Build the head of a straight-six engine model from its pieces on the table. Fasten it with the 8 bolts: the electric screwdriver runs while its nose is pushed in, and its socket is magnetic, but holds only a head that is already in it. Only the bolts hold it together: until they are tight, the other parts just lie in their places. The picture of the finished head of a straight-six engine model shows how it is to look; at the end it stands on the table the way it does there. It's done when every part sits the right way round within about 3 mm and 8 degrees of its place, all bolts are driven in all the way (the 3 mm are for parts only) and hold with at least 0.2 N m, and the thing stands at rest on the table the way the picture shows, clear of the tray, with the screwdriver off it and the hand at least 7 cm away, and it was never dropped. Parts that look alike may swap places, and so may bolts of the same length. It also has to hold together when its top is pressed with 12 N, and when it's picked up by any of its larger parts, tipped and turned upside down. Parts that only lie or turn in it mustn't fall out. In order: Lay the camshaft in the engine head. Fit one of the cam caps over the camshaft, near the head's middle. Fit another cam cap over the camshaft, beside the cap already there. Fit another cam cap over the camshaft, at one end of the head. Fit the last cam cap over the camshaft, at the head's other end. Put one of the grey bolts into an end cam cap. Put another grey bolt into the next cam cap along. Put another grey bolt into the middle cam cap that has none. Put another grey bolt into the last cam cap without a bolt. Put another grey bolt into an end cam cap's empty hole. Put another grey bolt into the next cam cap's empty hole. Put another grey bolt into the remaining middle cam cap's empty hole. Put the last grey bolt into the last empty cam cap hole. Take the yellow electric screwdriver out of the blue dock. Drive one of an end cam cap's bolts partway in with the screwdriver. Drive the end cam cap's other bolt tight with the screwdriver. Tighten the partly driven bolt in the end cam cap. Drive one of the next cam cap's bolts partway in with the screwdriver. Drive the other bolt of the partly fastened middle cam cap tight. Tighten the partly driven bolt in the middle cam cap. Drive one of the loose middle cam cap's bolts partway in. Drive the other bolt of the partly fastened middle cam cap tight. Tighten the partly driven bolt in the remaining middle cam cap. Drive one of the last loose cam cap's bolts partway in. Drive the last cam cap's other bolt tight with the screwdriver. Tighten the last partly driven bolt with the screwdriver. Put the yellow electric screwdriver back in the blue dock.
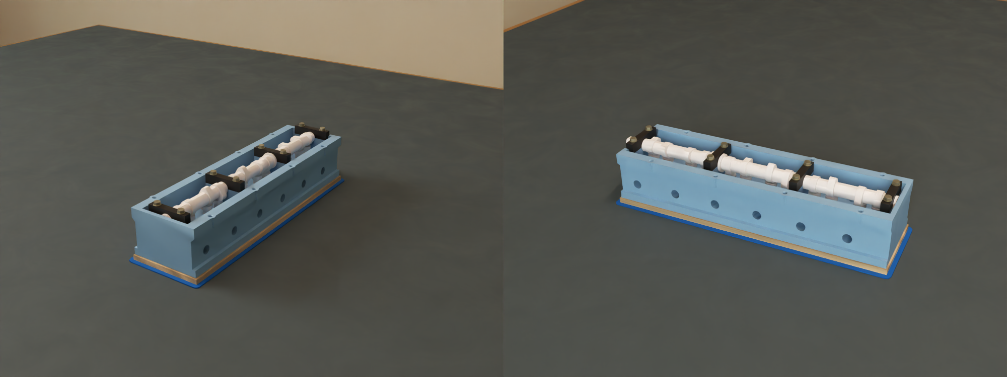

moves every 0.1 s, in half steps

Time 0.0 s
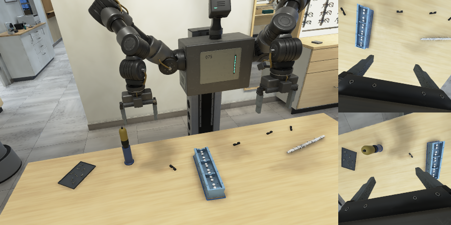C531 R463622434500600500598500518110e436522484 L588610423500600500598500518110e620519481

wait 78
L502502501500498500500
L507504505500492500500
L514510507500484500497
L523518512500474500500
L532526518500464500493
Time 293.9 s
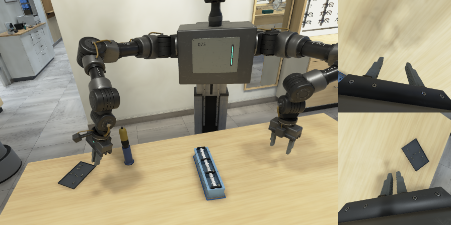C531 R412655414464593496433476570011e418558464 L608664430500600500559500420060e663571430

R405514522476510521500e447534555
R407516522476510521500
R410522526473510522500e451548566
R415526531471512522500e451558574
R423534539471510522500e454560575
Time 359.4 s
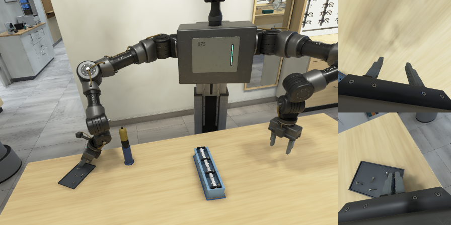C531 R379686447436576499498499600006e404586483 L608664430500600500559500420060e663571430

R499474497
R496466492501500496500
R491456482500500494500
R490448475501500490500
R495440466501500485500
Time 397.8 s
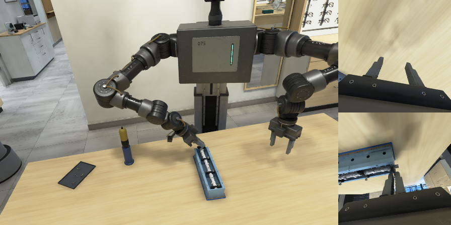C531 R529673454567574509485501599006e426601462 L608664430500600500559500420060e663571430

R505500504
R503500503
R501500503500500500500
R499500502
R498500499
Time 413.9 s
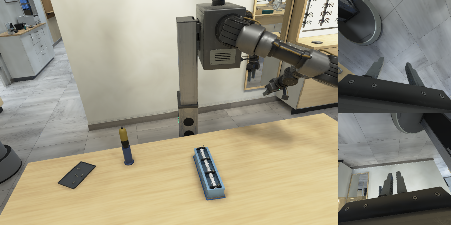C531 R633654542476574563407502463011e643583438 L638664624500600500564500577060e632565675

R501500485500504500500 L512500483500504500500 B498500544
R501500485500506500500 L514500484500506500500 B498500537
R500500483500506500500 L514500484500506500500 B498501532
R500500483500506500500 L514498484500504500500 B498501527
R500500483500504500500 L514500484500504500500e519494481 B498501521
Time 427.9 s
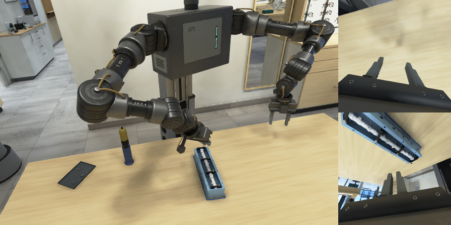C531 R530652431549579538421521558011e441574389 L626664476500600500597500474060e667566510

R408516459474486491500
R408516466474486491500
R405516469472484490500
R406516473471484492500
R406516478471484492500
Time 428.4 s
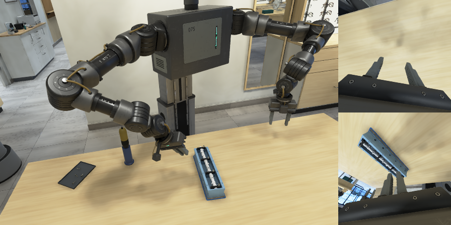C531 R506656422552582525417541538011e415569401 L626664476500600500597500474060e667566510

R407518482471484492500
R406518484472484494504
R406516484470484494500
R408516485470484494500
R405518488470484496500
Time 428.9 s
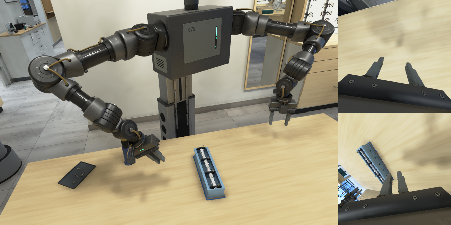C531 R481661417554583511416553514015e397561417 L626664476500600500597500474060e667566510

R406516490470484496497
R406516490469484498500
R407518493469484498500
R408518495471484498500
R410516498471484498500e480480533
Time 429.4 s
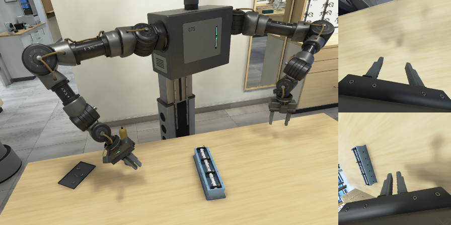C531 R454666415556583495418555484012e388553429 L626664476500600500597500474060e667566510

R405516498468484499500
R405516498468486499500
R404514500470486502500e499492502
R406512503470486502500
R405514505470484502500e511516481
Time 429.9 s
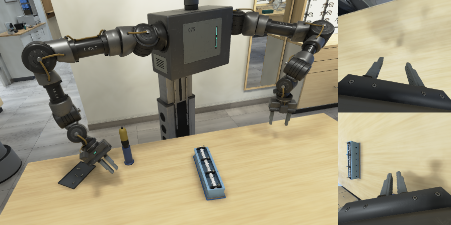C531 R432669415557580482421548461012e386550432 L626664476500600500597500474060e667566510

R408516503470486502500
R404516508469486504500
R406516514469486504500e512570489
R407516518471488505500e506584508
R406516520471488505500
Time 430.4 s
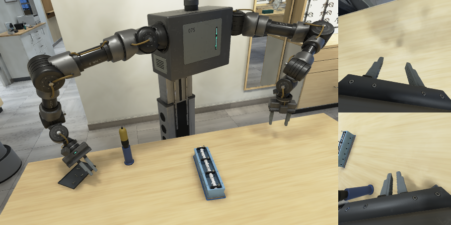C531 R406673417558575469427531439012e389563428 L626664476500600500597500474060e667566510

R413514524471490505500e495596549
R437518529478492501500e489580562
R449512518482496502500e482548568
R451512519482494504500
R447510524482494504500
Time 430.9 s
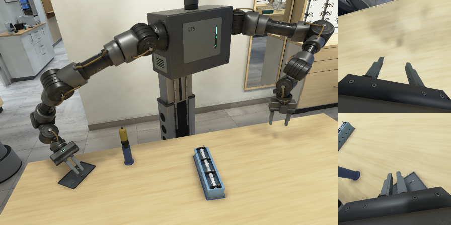C531 R389676424560570460433516428012e386581444 L626664476500600500597500474060e667566510

R446512528480494503500
R446512528482496504500
R458512523486498504500e515566607
R465512522490500505500
R467514520490500505500
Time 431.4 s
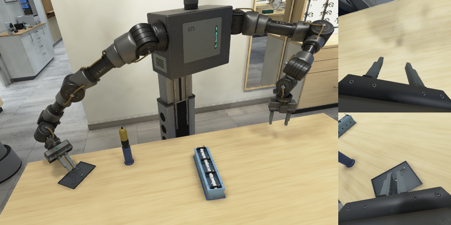C531 R377679430559566454436504424012e387597472 L626664477500600500597500474060e667566510

R469518521490498503500
R477516517493498502500
R488514509
R497512501498500499500
hold
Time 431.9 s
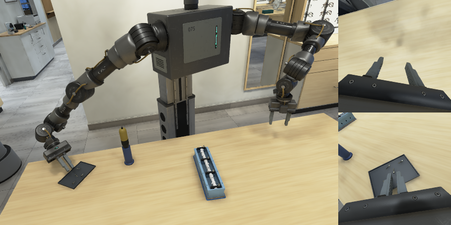C531 R373682434560564452437500423012e391603478 L626664476500600500597500474060e667566510

hold
R500500500
hold
hold
hold
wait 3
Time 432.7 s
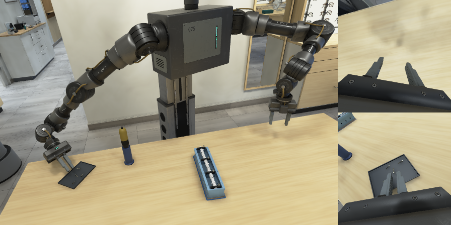C531 R373682434559564452437500423012e391603478 L626664476500600500597500474060e667566510

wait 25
R502500501
R505502498
R508506494502502501500
R514508490
R519510488500502500500e506512494
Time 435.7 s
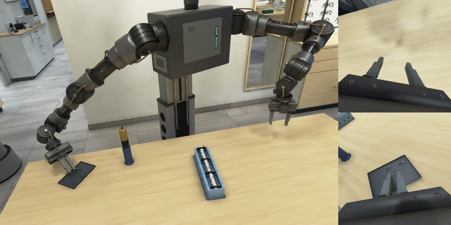C531 R376684432559565451436501423012e391603478 L626664476500600500597500474060e667566510

R519512488500504500500
R518512491
R513510494
R507512498
R504512499
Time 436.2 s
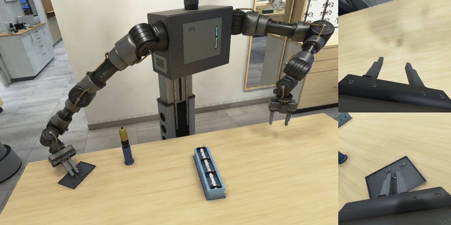C531 R379687430558565451435501424012e393606476 L626664476500600500597500474060e667566510

R502510501
hold
R500504500
hold
hold
R497506501500500500500
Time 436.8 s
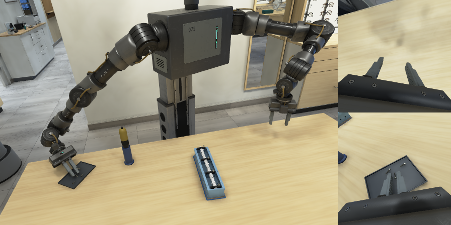C531 R379688430558565450435501424012e393607476 L626664476500600500597500474060e667566510

hold
hold
hold
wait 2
R500506500502500501488
hold
